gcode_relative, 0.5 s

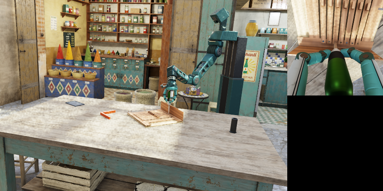R 535 279 131, 4 -2 -100, -14 -99 1, 23, tips 0 -19 151, 18 11 151, -17 10 151. Base. Camera 1077 2058 605, -18 -96 -23, -98 17 5

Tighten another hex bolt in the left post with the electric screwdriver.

G91 G1 X-0.2 Y0.3 Z-0.5 A0.0 B0.0 C0.0 S8.1
M100 (thumb) 0.0 -0.1 0.0
